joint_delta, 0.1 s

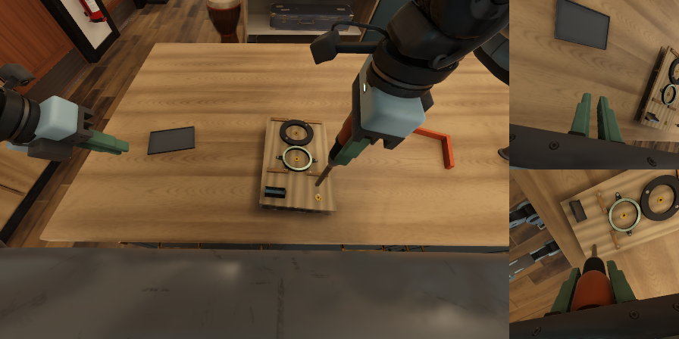R joints 135 42 -80 125 -72 97 10, 391 -146 227, 2 3 -100, 97 -26 1, 37. L joints 125 82 -83 135 93 -70 -118, 425 280 177, 33 -33 -88, 8 -93 37, 11. Torso joints 339. Base. Camera 204 1 464, 51 1 -86, 1 -100 0

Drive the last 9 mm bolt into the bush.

R485542499544494495500464 L500499500497503489503500 B500500500
